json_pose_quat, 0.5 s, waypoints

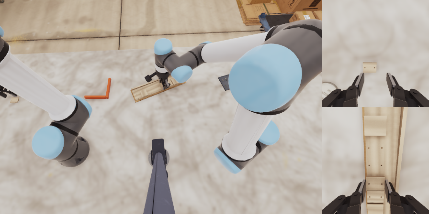R 402 -43 47, 0 -1 -100, 93 36 0, 40. L 367 783 71, -4 -2 -100, 4 -100 2, 50. Camera -100 -3 841, 41 -2 -91, -6 -100 0
{"right": {"position": [0.402, -0.043, 0.047], "rotation": [0.003, 0.567, 0.824, -0.004], "gripper": 0.040}, "left": {"position": [0.367, 0.783, 0.071], "rotation": [0.010, 1.000, 0.019, -0.018], "gripper": 0.050}}

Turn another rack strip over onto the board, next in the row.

{"right": {"gripper": 0.030}, "left": {"position": [0.364, 0.800, 0.041], "rotation": [0.000, 1.000, 0.010, 0.002], "gripper": 0.052}}
